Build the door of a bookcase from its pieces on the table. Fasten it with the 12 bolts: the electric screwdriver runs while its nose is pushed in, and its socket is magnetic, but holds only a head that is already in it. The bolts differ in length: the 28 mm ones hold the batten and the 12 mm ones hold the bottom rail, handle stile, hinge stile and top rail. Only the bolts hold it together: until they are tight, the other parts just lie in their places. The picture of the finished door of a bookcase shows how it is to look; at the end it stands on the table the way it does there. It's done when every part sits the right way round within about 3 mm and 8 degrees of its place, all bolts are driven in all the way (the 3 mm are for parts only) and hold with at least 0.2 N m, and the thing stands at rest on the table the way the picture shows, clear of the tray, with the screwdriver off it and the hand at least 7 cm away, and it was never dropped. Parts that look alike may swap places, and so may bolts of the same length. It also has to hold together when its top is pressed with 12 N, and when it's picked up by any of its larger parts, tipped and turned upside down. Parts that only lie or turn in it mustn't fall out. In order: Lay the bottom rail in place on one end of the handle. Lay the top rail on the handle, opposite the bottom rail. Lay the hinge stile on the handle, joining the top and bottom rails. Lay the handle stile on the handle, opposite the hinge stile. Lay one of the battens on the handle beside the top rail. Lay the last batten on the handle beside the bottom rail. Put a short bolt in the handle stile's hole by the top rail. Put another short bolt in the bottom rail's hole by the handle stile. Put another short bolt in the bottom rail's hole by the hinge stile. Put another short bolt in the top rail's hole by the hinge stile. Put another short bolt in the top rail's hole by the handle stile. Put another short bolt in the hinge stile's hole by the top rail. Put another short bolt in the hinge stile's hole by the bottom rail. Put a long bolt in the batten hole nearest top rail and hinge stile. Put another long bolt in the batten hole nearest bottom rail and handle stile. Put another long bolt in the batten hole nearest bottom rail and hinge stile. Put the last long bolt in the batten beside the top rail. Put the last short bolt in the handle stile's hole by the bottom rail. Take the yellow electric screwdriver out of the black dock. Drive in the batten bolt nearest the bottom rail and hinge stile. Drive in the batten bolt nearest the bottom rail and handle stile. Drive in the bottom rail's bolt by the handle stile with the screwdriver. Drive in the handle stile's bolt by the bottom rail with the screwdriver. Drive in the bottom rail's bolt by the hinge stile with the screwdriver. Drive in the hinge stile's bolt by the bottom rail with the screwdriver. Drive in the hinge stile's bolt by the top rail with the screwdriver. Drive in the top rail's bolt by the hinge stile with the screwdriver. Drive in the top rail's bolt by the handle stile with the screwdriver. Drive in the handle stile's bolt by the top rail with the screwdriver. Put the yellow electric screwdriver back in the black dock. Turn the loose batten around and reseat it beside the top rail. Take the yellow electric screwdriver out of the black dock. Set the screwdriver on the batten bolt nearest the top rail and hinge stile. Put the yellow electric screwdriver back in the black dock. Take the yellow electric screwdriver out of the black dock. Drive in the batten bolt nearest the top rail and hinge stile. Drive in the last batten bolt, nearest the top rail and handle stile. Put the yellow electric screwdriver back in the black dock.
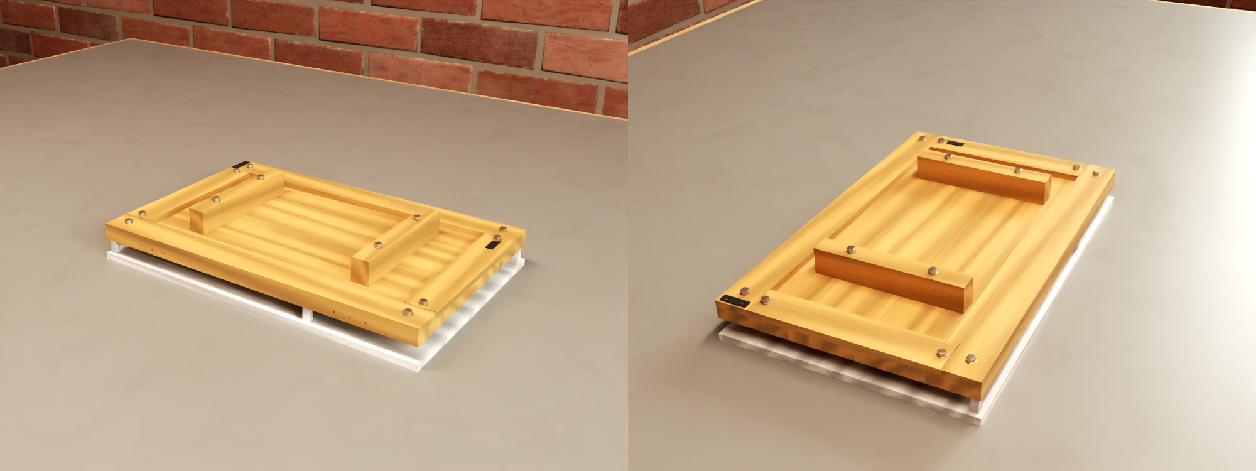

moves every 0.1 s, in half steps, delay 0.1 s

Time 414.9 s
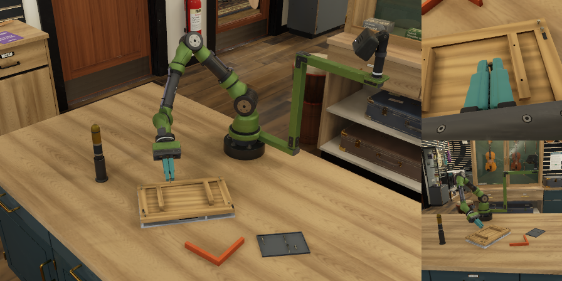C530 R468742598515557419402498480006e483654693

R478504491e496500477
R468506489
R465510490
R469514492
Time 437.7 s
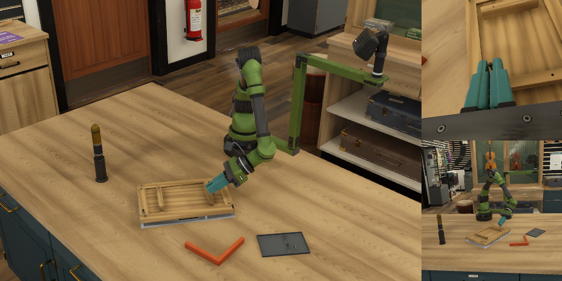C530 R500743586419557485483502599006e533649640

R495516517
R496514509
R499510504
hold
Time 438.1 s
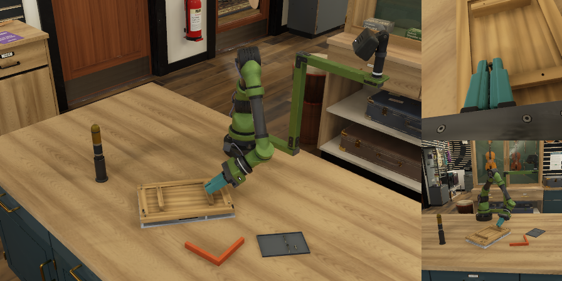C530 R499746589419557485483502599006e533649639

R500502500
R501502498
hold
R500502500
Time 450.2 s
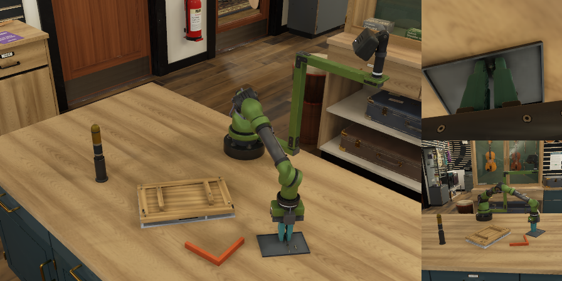C530 R560764550500600500600500508012e531677616

R500500500500500500488
hold
hold
hold
hold
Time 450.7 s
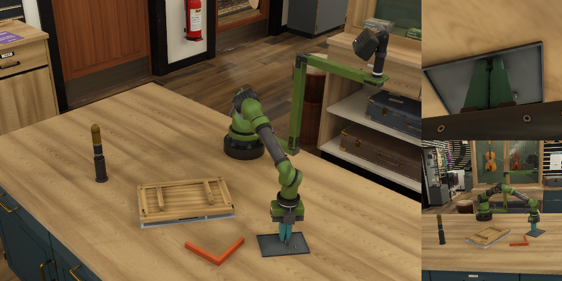C530 R560764550500600500600500508006e531677616

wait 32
R500498500
R500494500
R500488500
R499482502
R495478507504494501500
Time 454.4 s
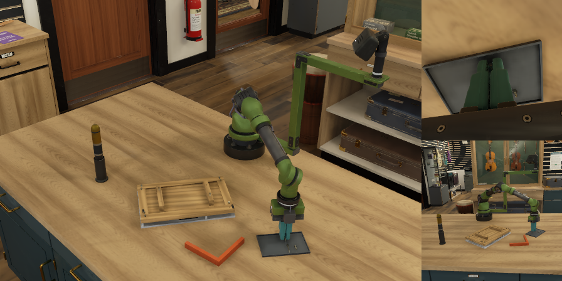C530 R560762550500600500600500508006e531677617

R489478511506490500500
R480482518510484502500
R470486527514476503500
R464488531517470505500
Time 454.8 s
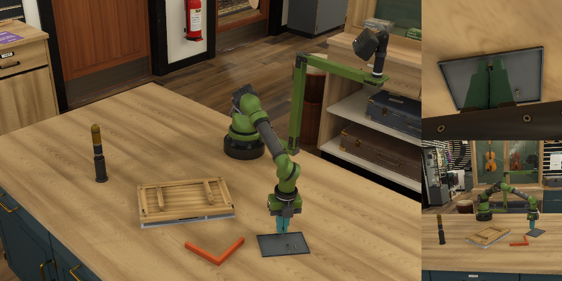C530 R557758553499600505599500517006e530674618

R461488534517470505500
R461490534517468507500
R459492533519468507500
R458490535518468509500
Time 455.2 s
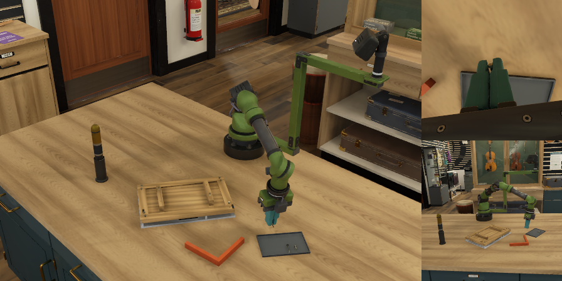C530 R549756560492598517592501540006e528672619

R458488535518468509500
R458490535517468511500
R456490534515468510500
R457490532514468512500
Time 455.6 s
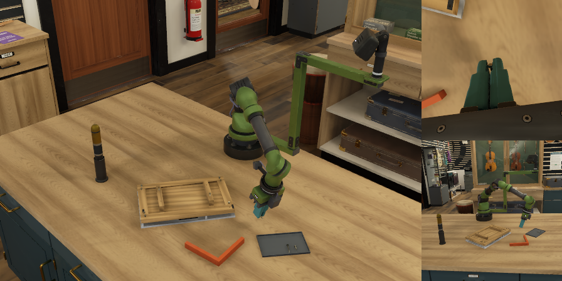C530 R540753568480595525579501561006e528670621

R458490530514468514500
R458490530514468514500
R457488532514468514500
R458488530511468515500e495478517
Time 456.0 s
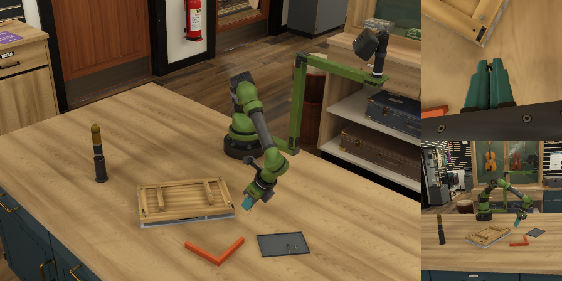C530 R530751575465589528562500578006e528665624

R456490530509468516500
R456490530509468516500
R459488527509468516500
R459488527508468518500
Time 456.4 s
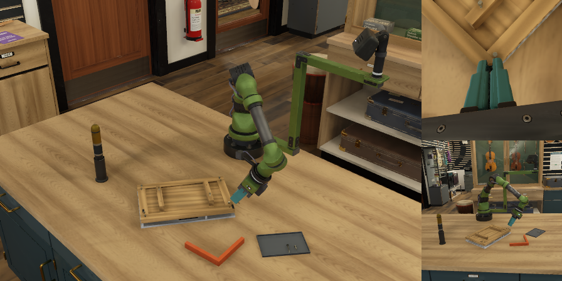C530 R521749581448582523542500591006e527660628

R457488526505468519500
R457488526505468519500
R457488526505468519500
R460488525503468519500
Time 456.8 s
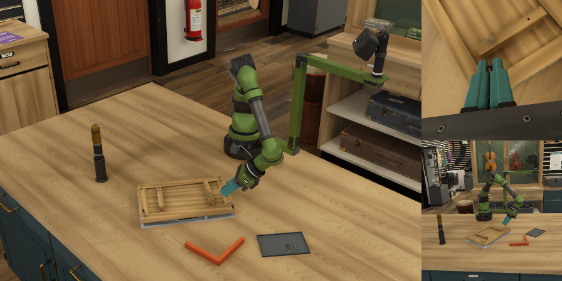C530 R511746587433573512518500598006e528654634

R460488525501468518500
R461488523500470517500
R462488524500472517500
R470490522500474515500
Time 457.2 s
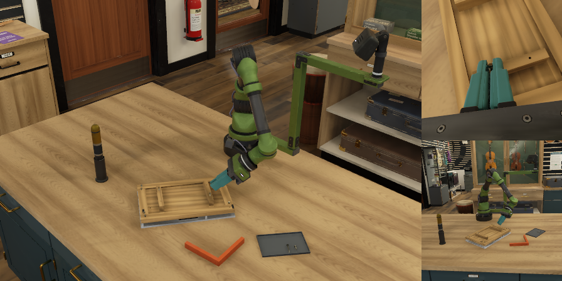C530 R503744592423563496495501600006e529648641

R476492516499478513500
R484494509499488508500
hold
R499500502
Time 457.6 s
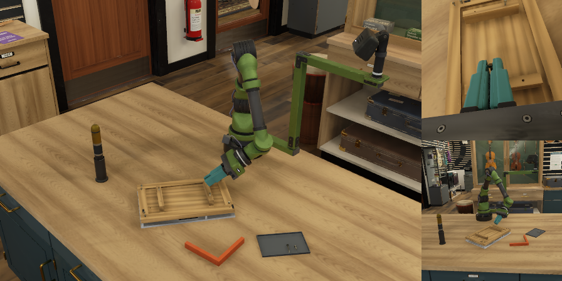C530 R498742595419557485482500598006e530645645

hold
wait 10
R500500500500498500500
hold
hold
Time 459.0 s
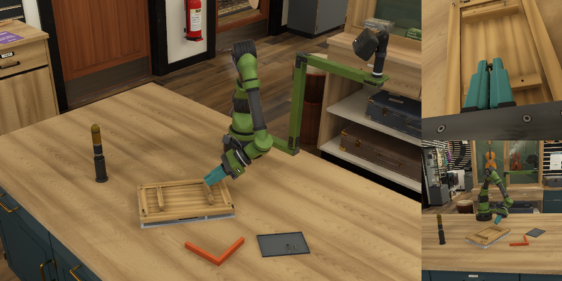C530 R498742595419557485482500598006e530645645

hold
R498500506
R495502513
R492504525
R490506535
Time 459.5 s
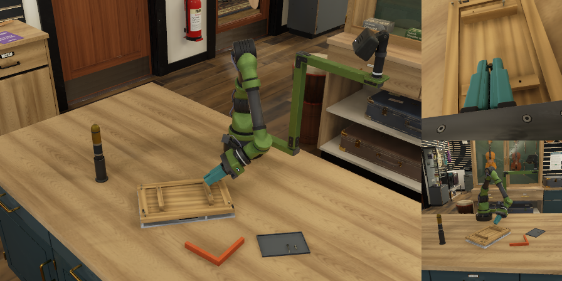C530 R498742597419557485481500598006e530645646

R490512535
R491516529
R494514519
R496514509
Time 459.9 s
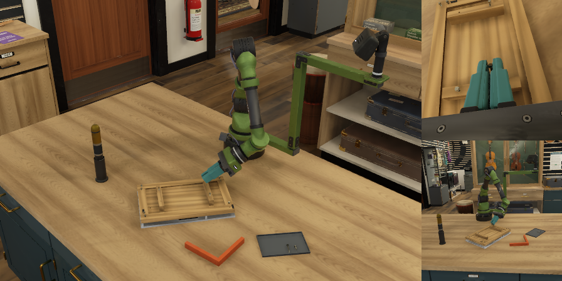C530 R496745604419557484481500598006e529644647

R499510504
R499506502
hold
R498502499
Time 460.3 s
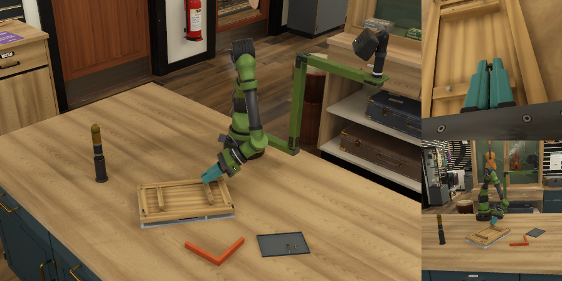C530 R495747605419557485481500598006e529645646

hold
R498502499
R500502500
R500502500
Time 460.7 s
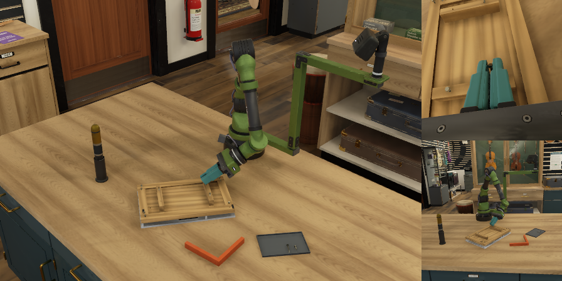C530 R495747605419557485481500598006e529645646

R500502500499500504500
R503502499498500510500
R504500500497500518500
R504500501495500524500
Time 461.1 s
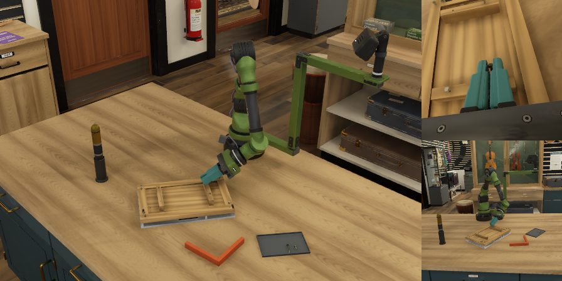C530 R495748605417554484481500598006e530646644

R504500501495500528500
R504500500495500528500
R504500500495500528500e526540457
R504500501494500526500
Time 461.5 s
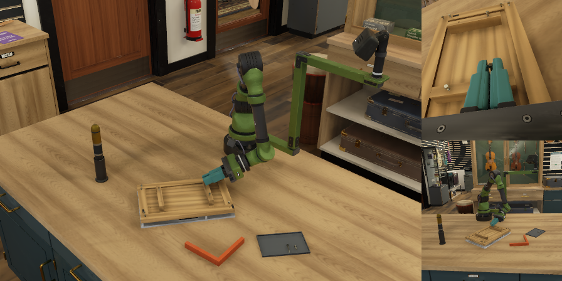C530 R496748605409536483481500598006e535653635

R504502501496500522500
R504502501497500518500
R504502501498500510500
hold
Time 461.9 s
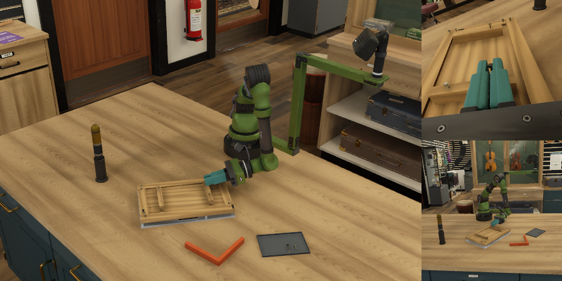C530 R497748605404520481481500598006e541660627

hold
hold
hold
hold
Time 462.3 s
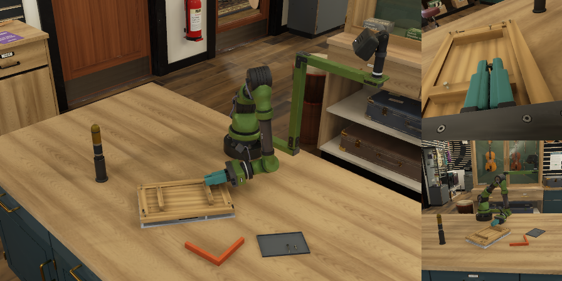C530 R497748605404519481481500598006e541661627

hold
hold
hold
hold
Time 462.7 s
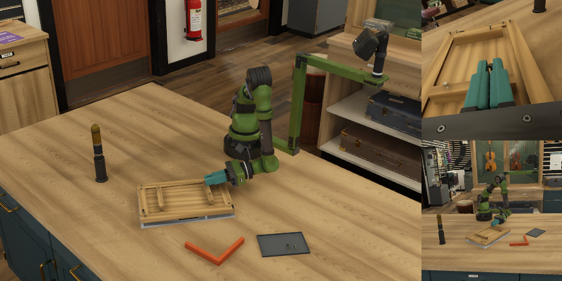C530 R497748605404519481481500598006e541661627

hold
hold
hold
hold
hold
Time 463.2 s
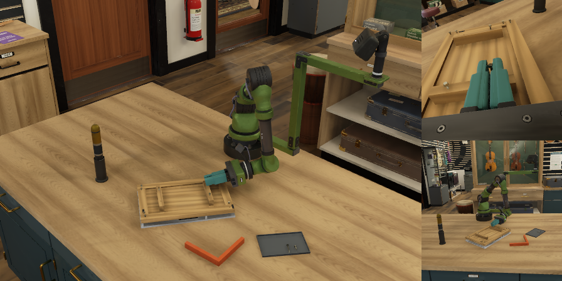C530 R497748605404519481481500598006e541661627

R500500500500500500514
R500500500500500500506
hold
hold
R500498500
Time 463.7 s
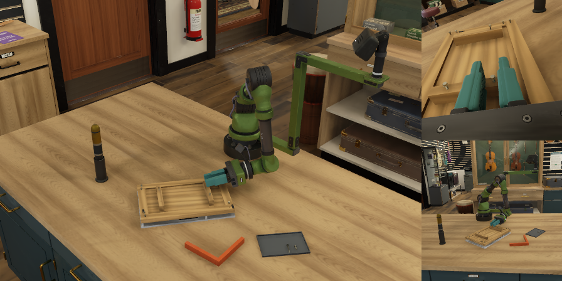C530 R497748605404519481481500598019e541661627

R502494501
R504488500
R506484500
R506484500
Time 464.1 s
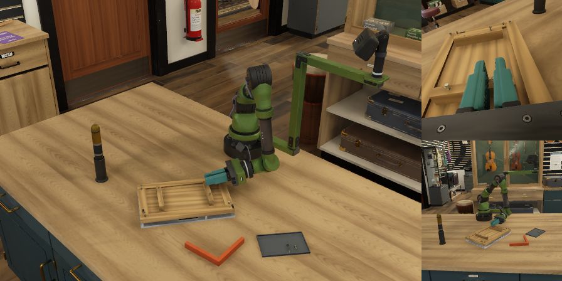C530 R498747605404519481481500598012e542660628

R502488501
R503490497501504498500
R507492492500508496500
R515494484500512489500
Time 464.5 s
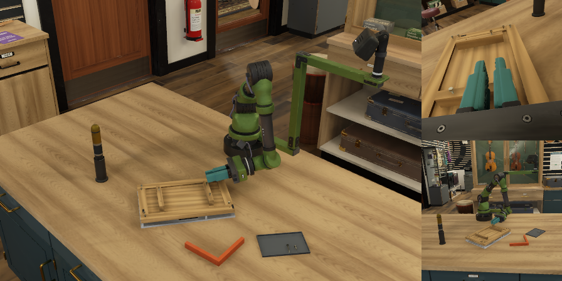C530 R499744605403519482482500598012e542657630

R522496478501518486500
R528500473501524481500
R532504470502526479500
R533508466501528477500
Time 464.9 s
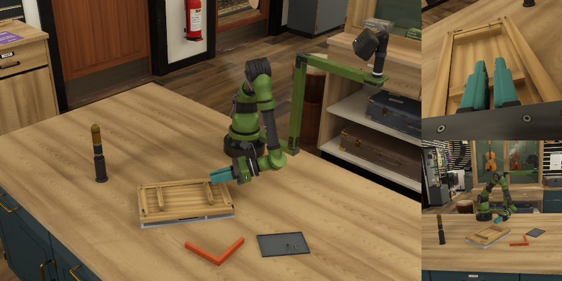C530 R503743601404529495495501600012e540656632

R533508466499528476500
R536508465496528477500
R538508465496528477500
R538508465494528476500
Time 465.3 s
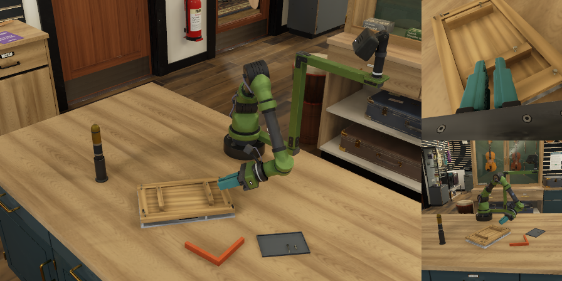C530 R510744593412545514517501599012e539658629

R536506465494528478500
R536506463493528480500
R538506464491528479500
R539506462489528478500e488528480
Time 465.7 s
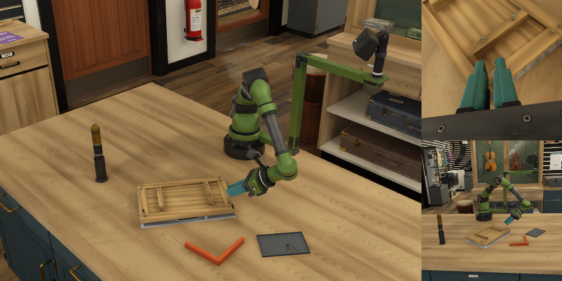C530 R519746586426560530537500593012e538663625

R537506461489528478500
R539506462487528480500
R539506462486528481500
R538506459486528481500
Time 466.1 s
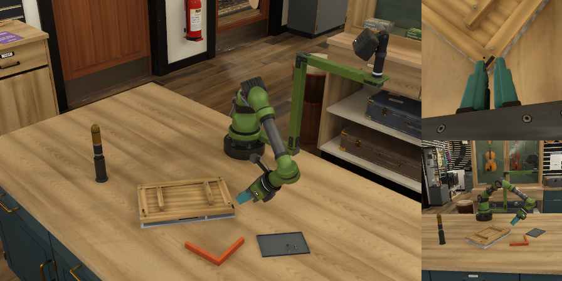C530 R527747577444573538556500583012e537669621

R540506460483528483500
R540506460483530483500
R538506459483528484500
R539504457482528486500
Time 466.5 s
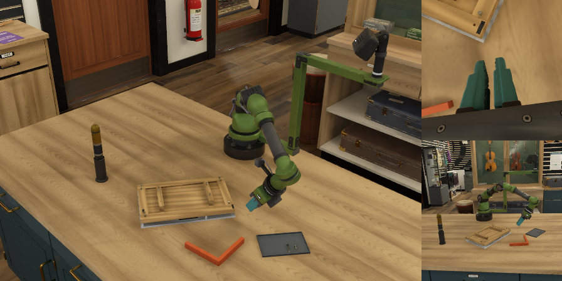C530 R536748569463584539573500568012e537676617

R540504458480528486500
R539504457480528486500
R535504456479528487500
R538504455478528489500
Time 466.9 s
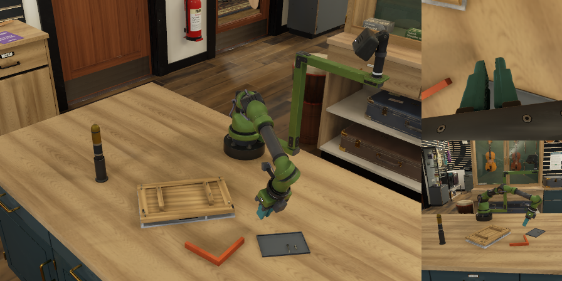C530 R544749559480592533586500551012e537681614

R538504453478528489500
R538502453478528491500
R538502455477528493500
R536502454477528493500
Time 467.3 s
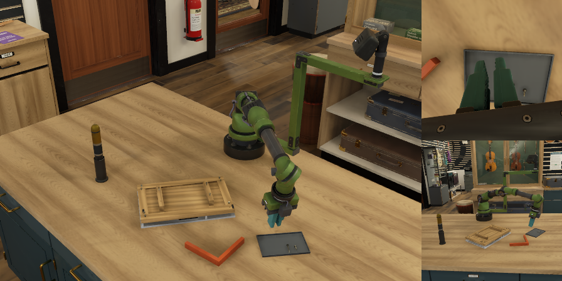C530 R552750550492597521595500532012e539686613

R533504455479528494500
R529508460480524496500
R523512468482520497500
R516518481488514497500
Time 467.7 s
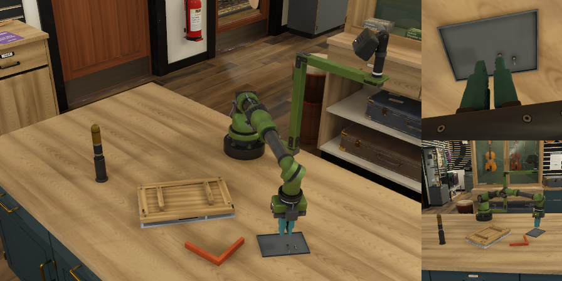C530 R559751540499600506599500512012e541689612

R510520491494508500500
R505518498
R502508501498500499500
hold
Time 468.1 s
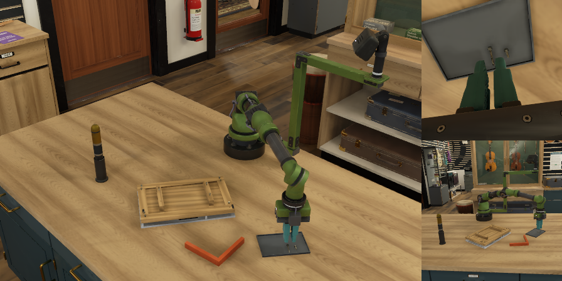C530 R562755538500600501600500505012e541689612

hold
hold
hold
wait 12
R499506502e490502498
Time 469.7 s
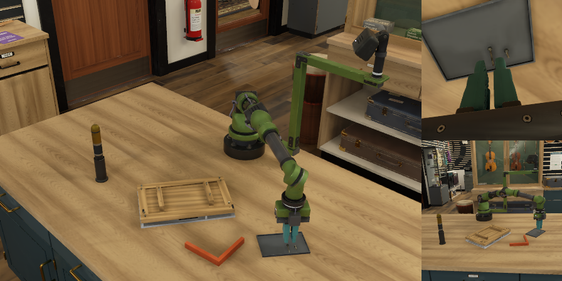C530 R562755538500600500600500505012e540688612

R499514508500502500500
R500522515
R501528520
R500528517
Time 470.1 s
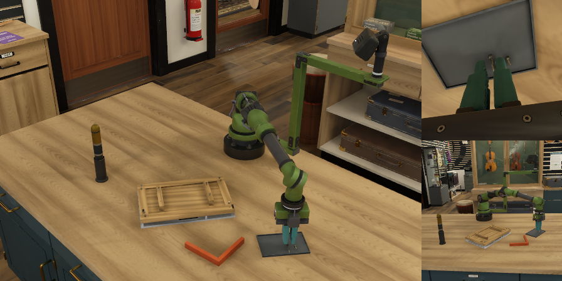C530 R562758540500600500600500504012e538687612

R500526511
R499518504
R499514502
R500508500
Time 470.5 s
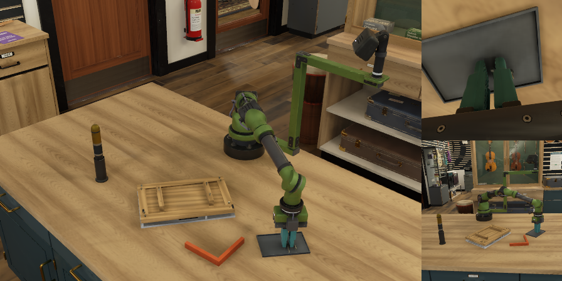C530 R562763542500600500600500504012e535686613

hold
hold
R502500501500502500488
hold
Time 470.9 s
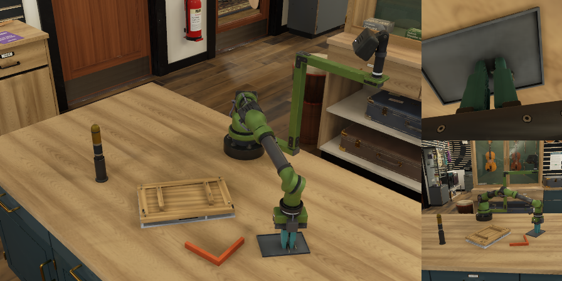C530 R562764542500600500600500504012e535687612

R500500500
hold
hold
hold
hold
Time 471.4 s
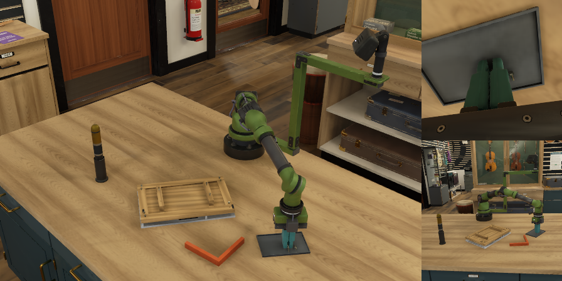C530 R562764542500600500600500503006e535687612

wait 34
R500496500
R500492500
R500486500500498500500
R497480503502496501500
R484478507504494501500
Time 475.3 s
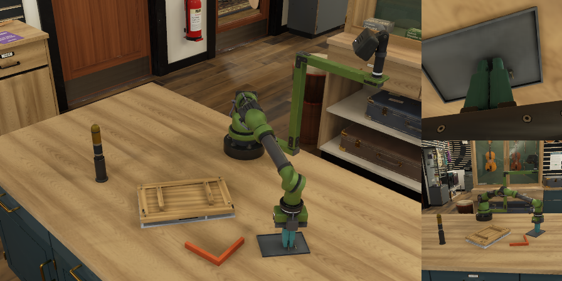C530 R562762542500600500600500504006e535686613

R472478510508488501500
R455482516512480503500
R442486522516476504500
R431488526519472506500
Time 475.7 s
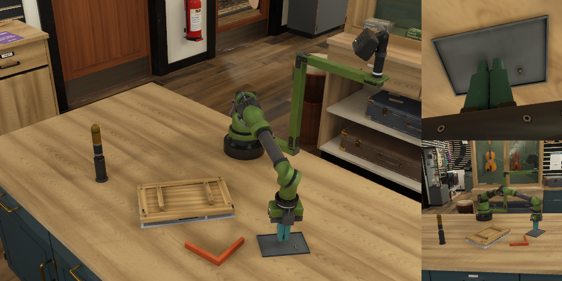C530 R556758544499600505599500513006e533684614

R429488527519470506500
R425488526519468506500
R425488526520468508500
R427488527520468510500
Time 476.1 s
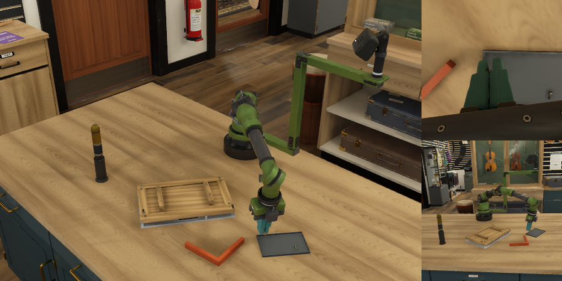C530 R541755550493598518594501535006e529683614

R427488527518468509500
R425488526517470511500
R423488525516470513500
R424486523516468513500
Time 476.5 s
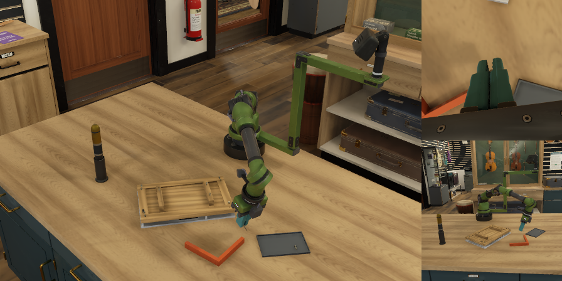C530 R525753556480594528583501556006e527682615

R422486523516468513500e482486508
R424488523516468515500
R424486523513468516500
R423486521512470518500
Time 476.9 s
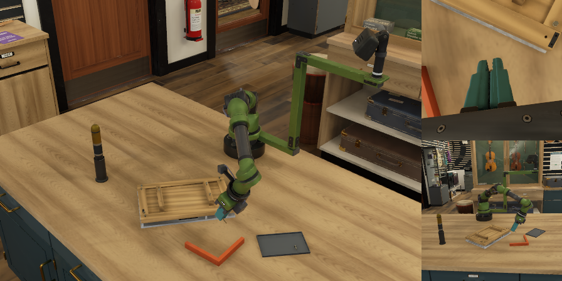C530 R508750561464588532567500574006e523678617

R423486519512470518500
R425486520510468517500
R423486519509468516500
R423486519508470518500
